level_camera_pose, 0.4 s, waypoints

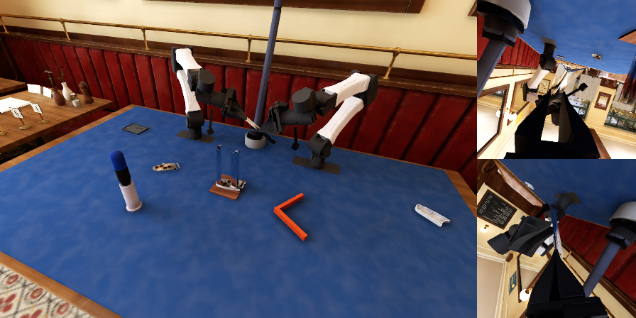R 36 358 778, 96 27 0, -21 74 64, 0. L 110 390 752, -85 29 44, -45 6 -89, 20. Camera 560, 2 58 81, 100 -4 0
R509589444596527500479574564000 L527597438415529544455506411020

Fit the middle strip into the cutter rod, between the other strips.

L527597438415529544456506411033
